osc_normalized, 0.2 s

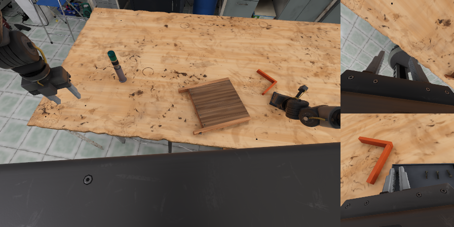R 525 -640 23, 73 -30 -61, -38 -92 0, 10. L 419 350 269, 0 0 -100, 26 -96 0, 60. Base. Camera 112 -4 721, 44 -3 -90, -6 -100 0

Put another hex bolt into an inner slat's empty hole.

[-0.003, -0.004, -0.024, 0.000, 0.000, 0.000, 0.82, 0.000, 0.000, 0.000, 0.000, 0.000, 0.000, -0.09, 0.000, 0.000, 0.000]
